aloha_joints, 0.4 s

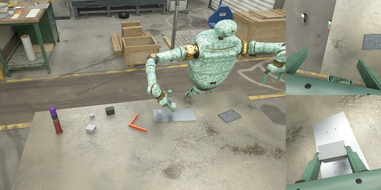R joints 79 87 -84 81 -70 89 -120, 438 -469 88, 11 68 -73, 97 -24 -8, 53. L joints 122 44 -90 99 150 -126 101, 512 216 279, 0 0 -100, 0 -100 0, 110. Torso joints 226. Base. Camera 1588 -933 1090, -79 17 -59, 20 98 1
[2.132, 0.761, -1.565, 1.723, 2.625, -2.201, 1.768, 1.00, 1.387, 1.519, -1.470, 1.419, -1.216, 1.557, -2.087, 0.48, 0.226, 0.000, 0.000, 0.000]

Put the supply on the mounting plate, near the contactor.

[2.127, 0.761, -1.565, 1.722, 2.621, -2.199, 1.766, 1.00, 1.354, 1.466, -1.530, 1.314, -1.157, 1.557, -2.329, 0.36, 0.228, 0.000, 0.000, 0.000]
